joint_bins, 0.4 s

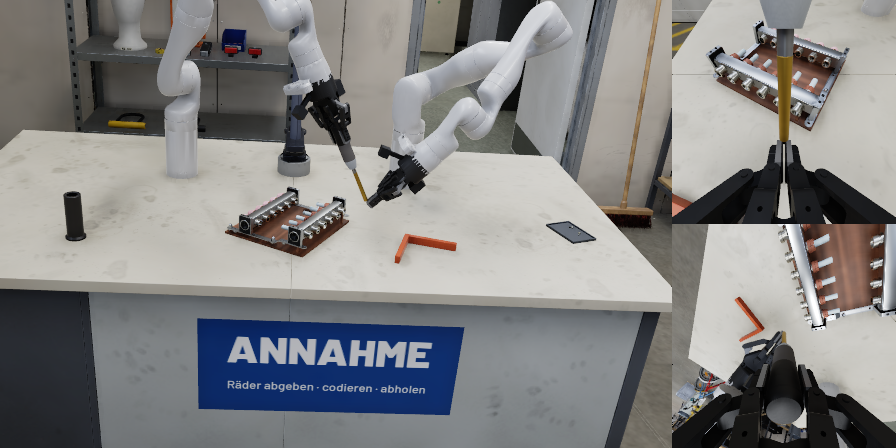R joints 43 24 3 91 -26 51 -76, 404 102 1019, 0 43 -90, -77 -58 -28, 31. L joints -53 57 -58 123 5 26 93, 404 208 852, 0 -69 -72, -100 0 0, 2. Camera 2093 -18 1566, -90 7 -42, 4 100 7

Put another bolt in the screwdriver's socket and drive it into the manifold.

135 127 138 129 123 128 83 2 128 128 128 128 128 128 128 0
